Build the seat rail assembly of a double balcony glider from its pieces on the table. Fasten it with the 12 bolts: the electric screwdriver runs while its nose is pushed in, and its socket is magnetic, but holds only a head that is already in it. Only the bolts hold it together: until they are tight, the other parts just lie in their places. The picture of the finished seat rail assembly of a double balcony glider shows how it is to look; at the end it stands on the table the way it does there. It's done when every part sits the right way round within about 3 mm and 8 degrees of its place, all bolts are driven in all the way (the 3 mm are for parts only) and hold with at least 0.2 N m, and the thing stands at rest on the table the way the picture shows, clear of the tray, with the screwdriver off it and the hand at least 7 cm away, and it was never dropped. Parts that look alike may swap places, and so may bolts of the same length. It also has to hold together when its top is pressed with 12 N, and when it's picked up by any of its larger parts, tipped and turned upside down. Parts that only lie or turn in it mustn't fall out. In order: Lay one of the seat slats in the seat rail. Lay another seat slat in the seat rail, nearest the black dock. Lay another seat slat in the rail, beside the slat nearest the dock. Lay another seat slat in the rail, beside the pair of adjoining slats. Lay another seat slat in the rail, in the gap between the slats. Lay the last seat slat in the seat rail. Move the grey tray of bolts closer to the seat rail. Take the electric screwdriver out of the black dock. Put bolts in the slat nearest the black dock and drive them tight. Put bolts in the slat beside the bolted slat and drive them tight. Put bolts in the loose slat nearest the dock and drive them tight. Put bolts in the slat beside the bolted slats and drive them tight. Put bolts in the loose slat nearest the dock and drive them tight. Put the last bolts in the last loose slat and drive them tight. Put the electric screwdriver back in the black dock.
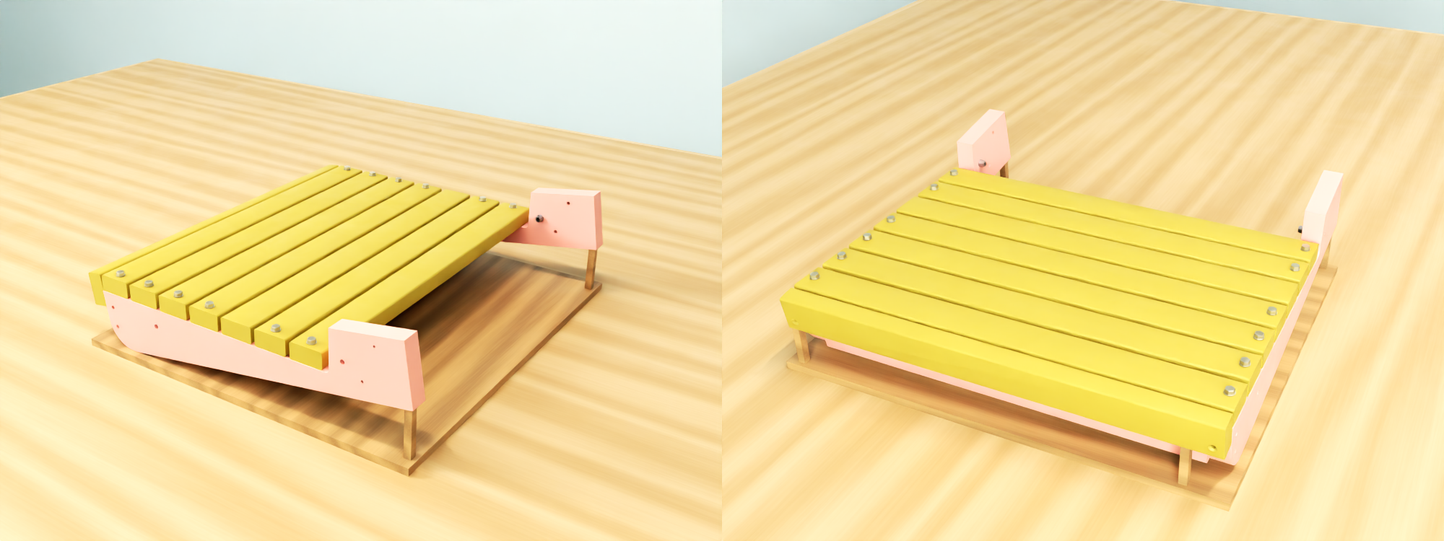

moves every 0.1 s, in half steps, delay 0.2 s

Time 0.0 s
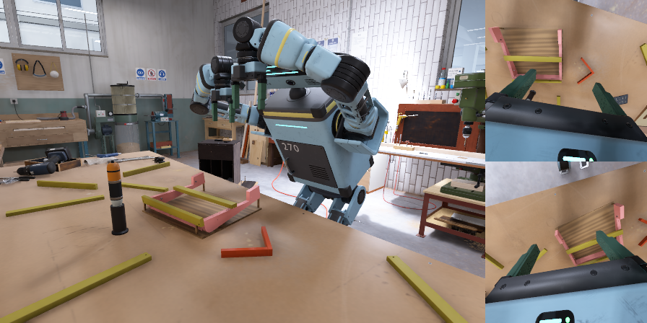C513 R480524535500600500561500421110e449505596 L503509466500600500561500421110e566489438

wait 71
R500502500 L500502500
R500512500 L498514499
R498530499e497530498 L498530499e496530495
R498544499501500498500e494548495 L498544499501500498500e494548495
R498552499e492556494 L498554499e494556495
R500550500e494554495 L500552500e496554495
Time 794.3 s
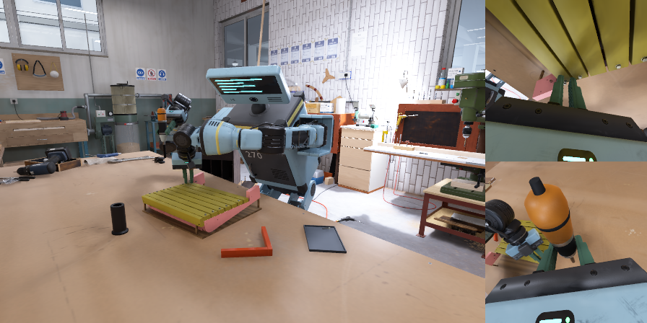C513 R415536540474557422405501531035e398558629 L444584521494591540401500487011e524536488

hold
hold
hold
hold
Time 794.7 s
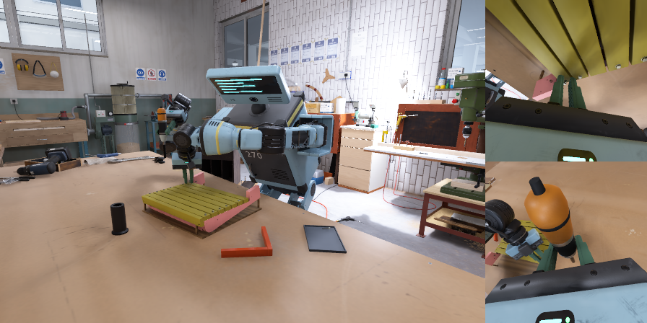C513 R415536540474557422405501531035e398558629 L444584521494591540401500487011e524536488

hold
hold
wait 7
L500494500
L500480500
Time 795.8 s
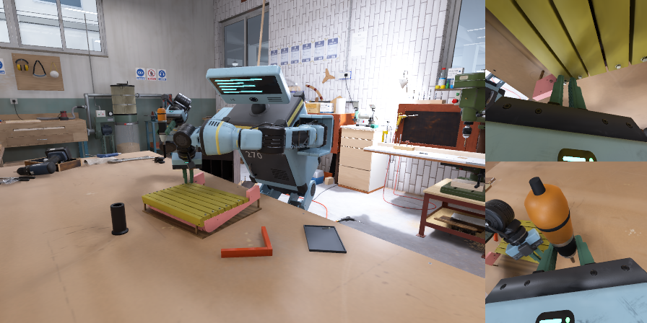C513 R415536540474557422405501531035e398558629 L444584521494591540401500487011e524536488

L508468496499502502505
L524466485494508505500e527470481
Re498498499 L542468472489514511497
L555474461485520516500
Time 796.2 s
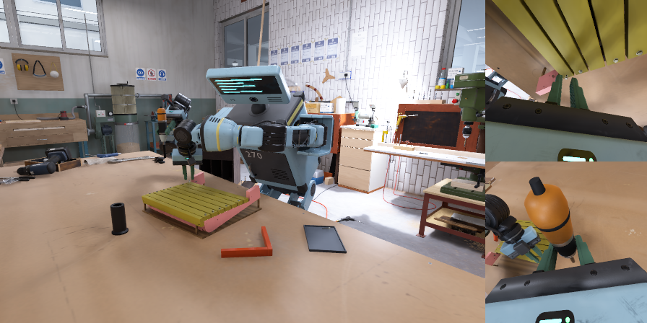C513 R415536540474557422405501531035e398558629 L446578520494592538401497490016e526532486

R502496501500500500500 L560478458483524519500
L564486459483526519500
R500498500 L567488458483526519500
L568492457483524519500
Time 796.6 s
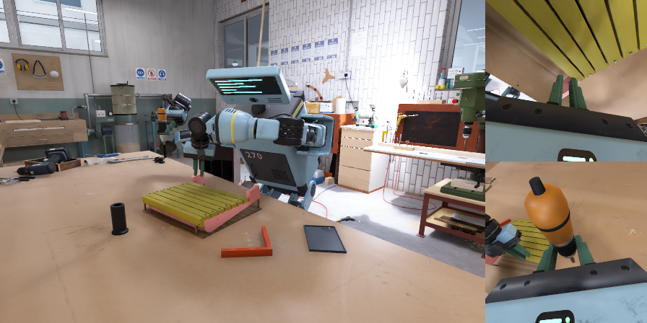C513 R415536540475557422405501531035e398558629 L459573511486595528402483508013e541528477

L567496456483524519500
L568498457483524519500
L567500458483524519500
L566498457483526519500
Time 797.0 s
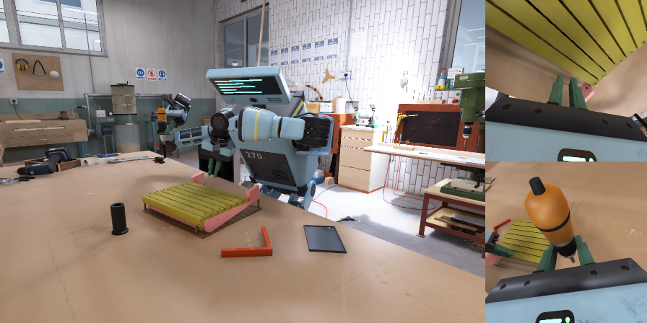C513 R415536539475557422405501531035e397558629 L474572502476595519408471528013e561528470

L566498457483526519500
L564498456483524519500
L564500456483524519500
L567500456483524519500e603514511
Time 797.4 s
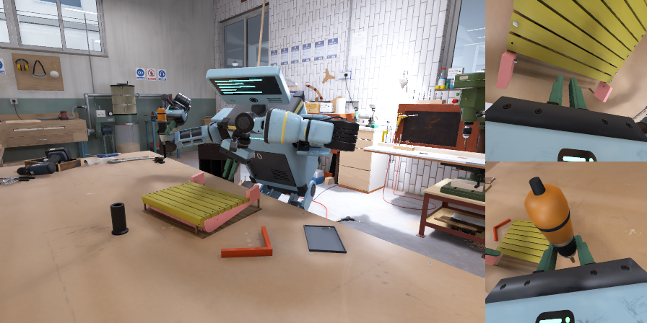C513 R415536539475557422405501531035e397558629 L488572492464593511421463549013e582531467

L568502454483524519500
L568500454483524519500
L568502454483524519500
L566502457483524519500
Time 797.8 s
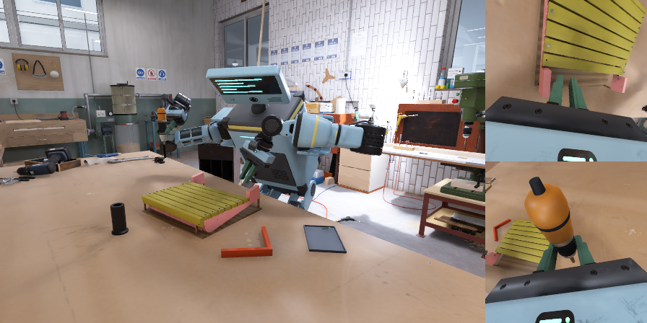C513 R415536540475557422405501531035e398558630 L503572482452588507437461567013e605535471

L566504457481526518500
L567504458481526518500
L564504459483524519500
L564508459483524519500
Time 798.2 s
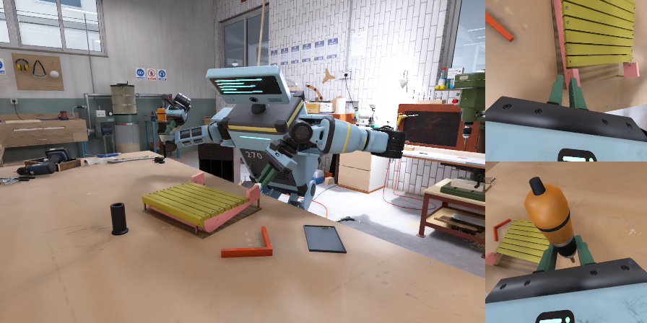C513 R415536540475557422405501531035e398558629 L518573473441581505457464583013e626539481

L567510458481526521500
L566510460481526521500
L566512457481524521500
L564514459483524519500
